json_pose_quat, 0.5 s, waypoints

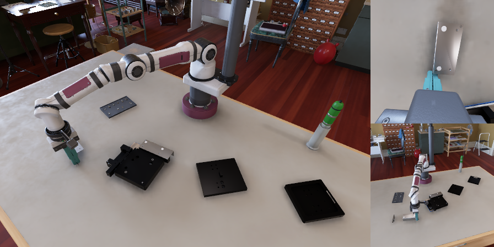R 550 -180 14, 0 0 -100, -99 15 -1, 0. Camera 693 424 652, -59 -43 -68, -60 80 1
{"arm": {"position": [0.550, -0.180, 0.014], "rotation": [0.000, -0.651, 0.759, -0.003], "gripper": 0.000}}

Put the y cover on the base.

{"arm": {"position": [0.549, -0.179, 0.032], "rotation": [0.000, -0.642, 0.767, -0.003]}}
